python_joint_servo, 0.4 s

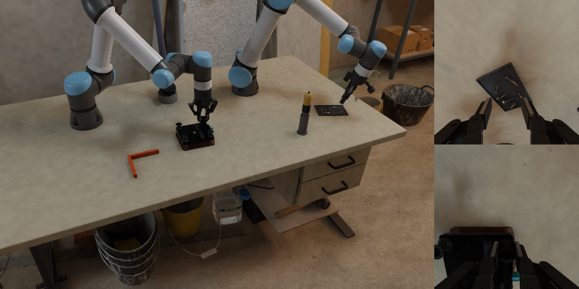R joints 46 19 111 130 90 -130, 341 60 835, 0 0 -100, 7 100 0, 26. L joints -53 22 101 105 94 -12, 462 750 849, -25 -20 -95, 64 -77 0, 50. Camera 1672 -469 1715, -74 33 -59, 40 91 1
right.servo_j([0.798, 0.330, 1.931, 2.264, 1.573, -2.269])
right.gripper.move(0.026)
left.servo_j([-0.916, 0.377, 1.764, 1.832, 1.640, -0.206])
left.gripper.move(0.050)

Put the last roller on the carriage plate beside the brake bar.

right.servo_j([0.794, 0.340, 1.932, 2.275, 1.573, -2.273])
right.gripper.move(0.000)
